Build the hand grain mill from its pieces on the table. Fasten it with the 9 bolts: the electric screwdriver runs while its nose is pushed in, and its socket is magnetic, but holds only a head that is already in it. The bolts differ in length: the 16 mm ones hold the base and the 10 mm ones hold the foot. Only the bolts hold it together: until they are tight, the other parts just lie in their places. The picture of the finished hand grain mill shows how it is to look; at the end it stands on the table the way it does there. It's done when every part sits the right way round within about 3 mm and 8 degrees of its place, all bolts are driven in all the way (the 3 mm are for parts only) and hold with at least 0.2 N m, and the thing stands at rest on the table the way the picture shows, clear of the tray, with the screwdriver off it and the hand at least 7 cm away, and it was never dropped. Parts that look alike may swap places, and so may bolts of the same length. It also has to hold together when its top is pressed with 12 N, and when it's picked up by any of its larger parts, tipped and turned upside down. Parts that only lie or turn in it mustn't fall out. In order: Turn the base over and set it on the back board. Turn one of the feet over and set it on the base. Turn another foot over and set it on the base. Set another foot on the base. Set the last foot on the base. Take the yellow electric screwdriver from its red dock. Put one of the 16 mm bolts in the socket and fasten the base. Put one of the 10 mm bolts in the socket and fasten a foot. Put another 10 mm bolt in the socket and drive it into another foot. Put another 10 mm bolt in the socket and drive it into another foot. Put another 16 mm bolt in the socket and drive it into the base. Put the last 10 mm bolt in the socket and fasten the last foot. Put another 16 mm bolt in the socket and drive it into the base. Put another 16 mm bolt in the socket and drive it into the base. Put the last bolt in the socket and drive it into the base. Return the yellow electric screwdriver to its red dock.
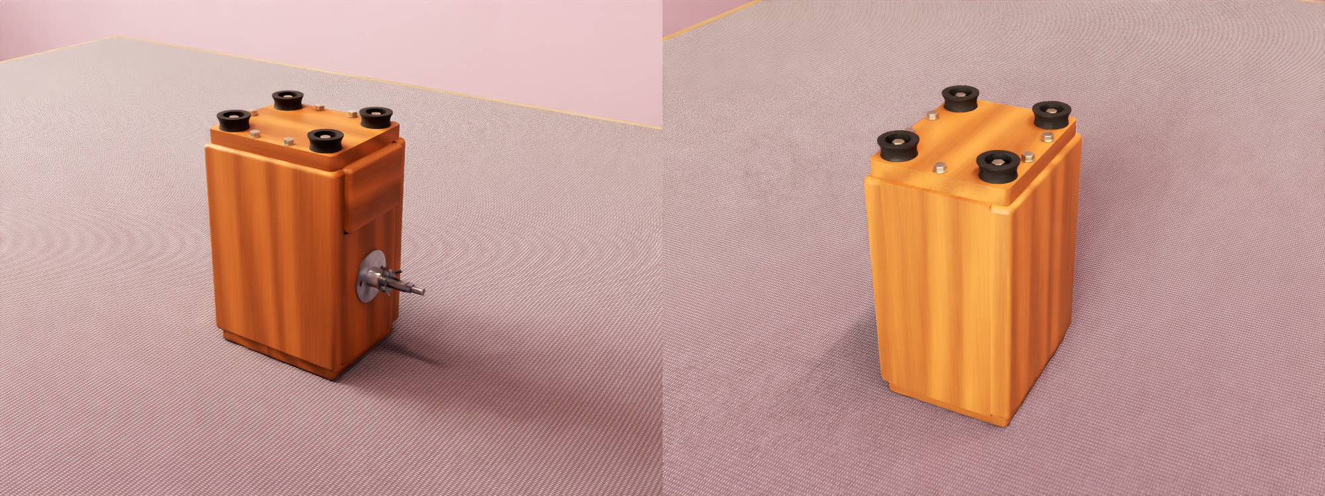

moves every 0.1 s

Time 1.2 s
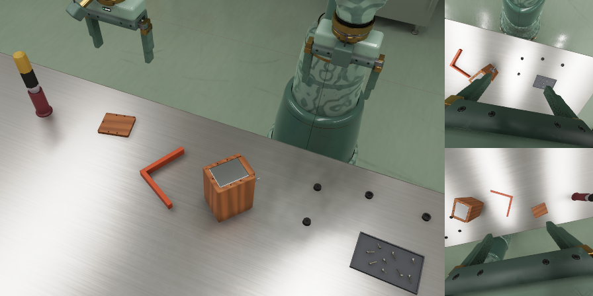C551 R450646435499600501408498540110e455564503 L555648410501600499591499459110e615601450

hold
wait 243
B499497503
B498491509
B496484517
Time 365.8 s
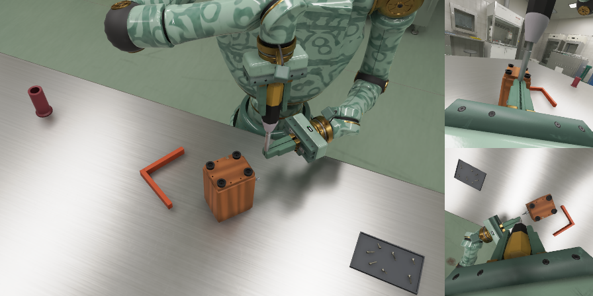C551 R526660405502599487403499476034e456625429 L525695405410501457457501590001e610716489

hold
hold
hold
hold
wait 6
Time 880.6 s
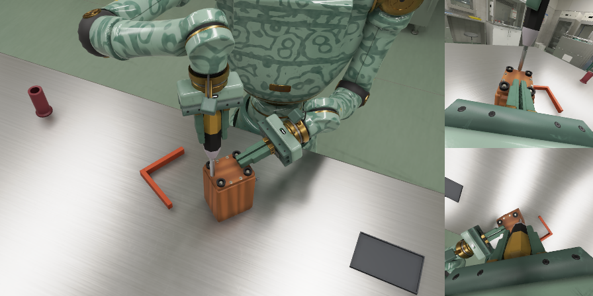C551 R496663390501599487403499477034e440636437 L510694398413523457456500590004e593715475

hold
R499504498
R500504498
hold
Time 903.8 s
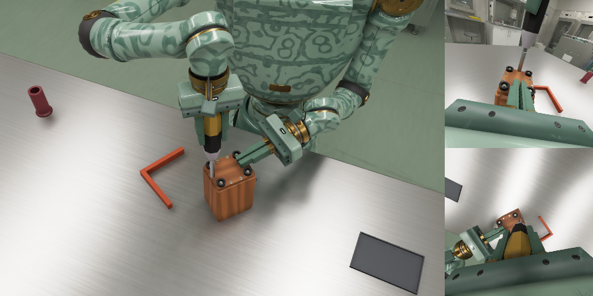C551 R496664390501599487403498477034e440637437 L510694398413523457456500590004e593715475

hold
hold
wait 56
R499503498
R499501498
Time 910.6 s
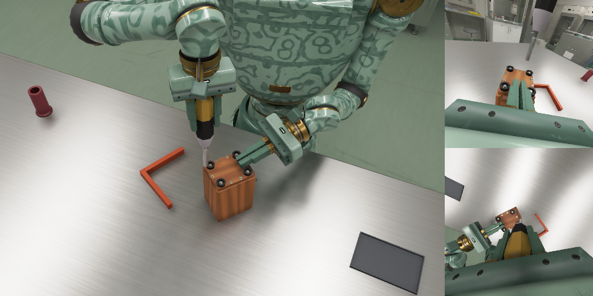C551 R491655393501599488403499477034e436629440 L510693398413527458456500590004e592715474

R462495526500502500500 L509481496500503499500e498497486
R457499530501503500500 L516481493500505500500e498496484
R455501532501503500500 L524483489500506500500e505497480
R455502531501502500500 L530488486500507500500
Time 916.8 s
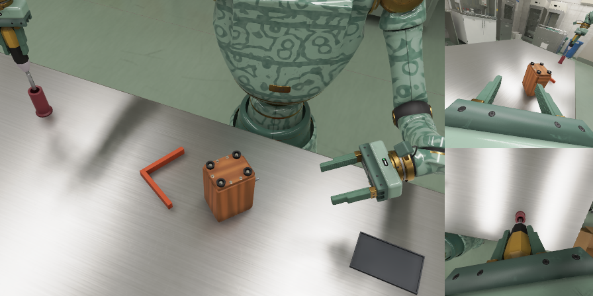C551 R372678475499599489400499500034e415645537 L552683376404528489489500599070e622704443

R500525501
R500525502
R500524501e503511503
R501520500 Le499499501
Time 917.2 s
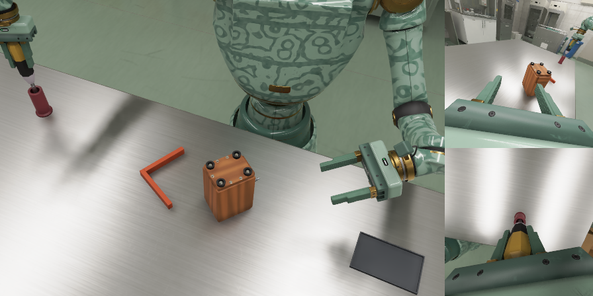C551 R372690475498599489400498500034e416648538 L552683376404528489489500599070e622704442

R501514500e502508502
R501508501 Le499496502
R500508502e502507501
R500504500
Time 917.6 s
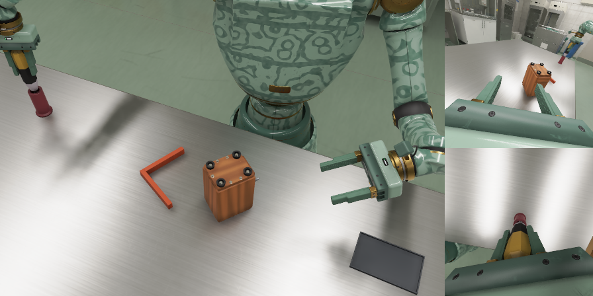C551 R372695475498599489400498500034e417650538 L552682375404527489489501599070e622703443

R500505501
R500501499
hold
R501498501
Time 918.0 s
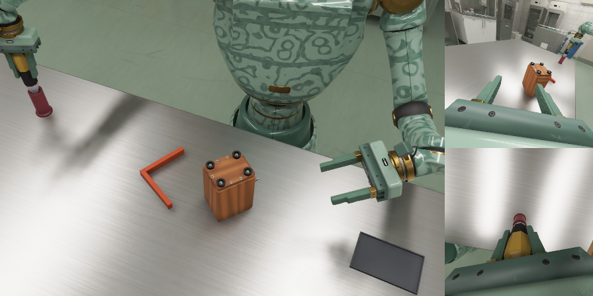C551 R372697475498599489400498500034e417651538 L552683376404528489489500599070e622704442

R501498501
hold
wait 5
R500500500
R500501500
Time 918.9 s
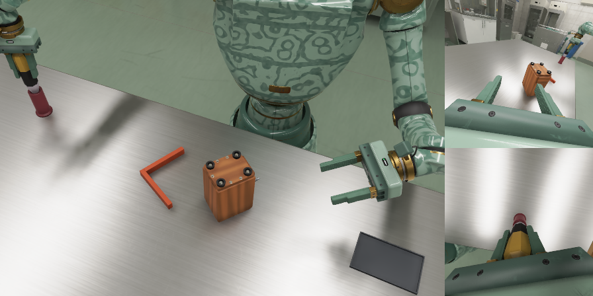C551 R372698475498599489400498500034e417651538 L552683376404528489489500599070e622704442

R501501501
R501500501
R501500501
R500501501500500500537
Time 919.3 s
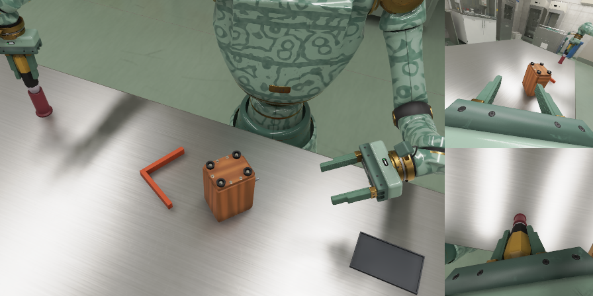C551 R372698475498599489400498500034e417652538 L552683376404528489489500599070e622704443

hold
hold
hold
R501498500
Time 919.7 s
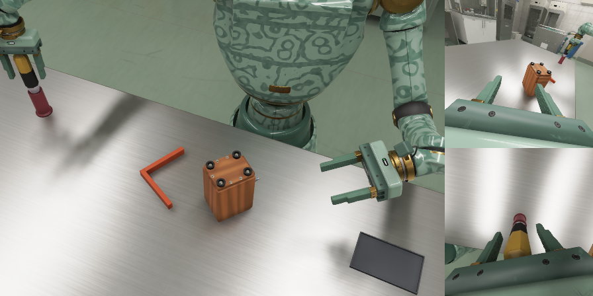C551 R372699475498599489400498500071e417652539 L552683376404528489489500599070e622704442

R501494500
R500486500
R500476500
R500467501
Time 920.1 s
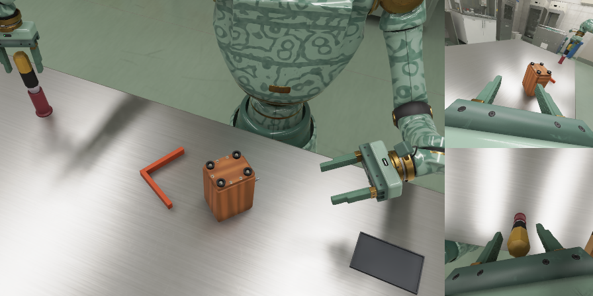C551 R372691475498599489400498500071e417650538 L552683376404528489489500599070e622704443

R500463501e496490496
R500462500
R499463499
R500469499
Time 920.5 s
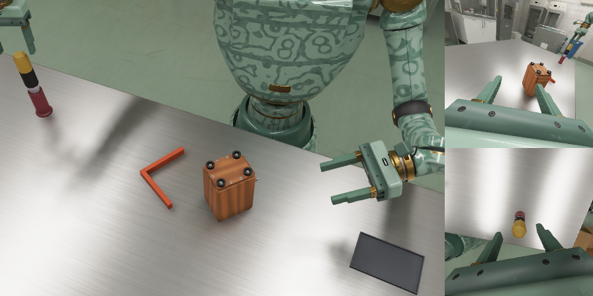C551 R372676475498599488400498500071e415644537 L552683376404528489489500599070e622703443

R500476499
R500486500
hold
hold
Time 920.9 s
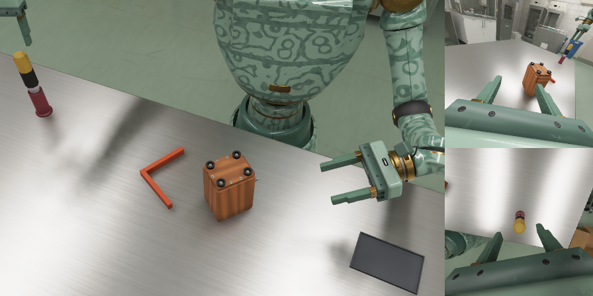C551 R372671475499599489400499500071e414641535 L552683376404528489489500599070e622703443

hold
hold
hold
hold
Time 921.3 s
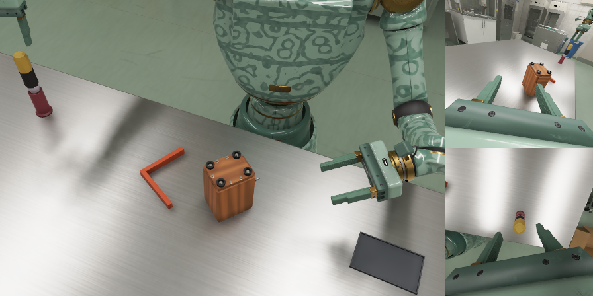C551 R372671475499599489400499500071e414641535 L552683376404528489489500599070e622703443

hold
hold
hold
hold
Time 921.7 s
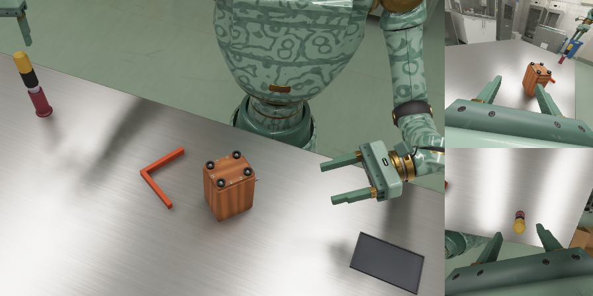C551 R372671475499599489400499500071e414641535 L552683376404528489489500599070e622703443

done
